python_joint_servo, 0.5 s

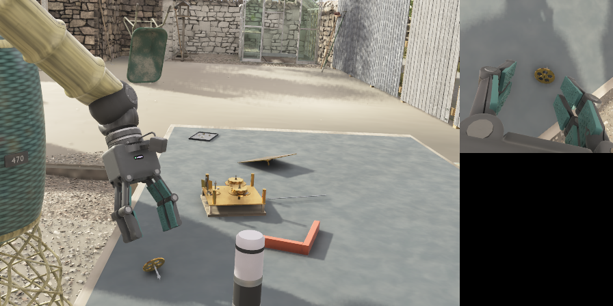R joints 139 22 45 130 -99 -58 -60, 634 -69 73, 50 -15 -85, -32 -95 -2, 67. Torso joints 428. Camera 1145 -717 428, -47 84 -26, 87 50 5
arm.servo_j([2.429, 0.388, 0.778, 2.270, -1.721, -1.019, -1.055])
arm.gripper.move(0.067)
torso.move(0.428)

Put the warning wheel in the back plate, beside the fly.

arm.servo_j([2.434, 0.387, 0.768, 2.275, -1.731, -1.020, -1.080])
